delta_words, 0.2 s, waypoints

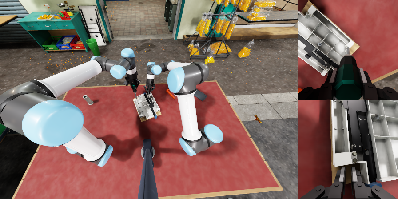R 0 817 639, -7 82 -56, -92 -28 -29, 10. L -128 621 558, 0 100 -3, -90 1 44, 33. Camera 852, 0 83 56, 100 0 0

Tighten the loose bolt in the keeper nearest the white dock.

R left 1 down 6 near 1 tipaway 0 L down 4 tipaway 0 close 33
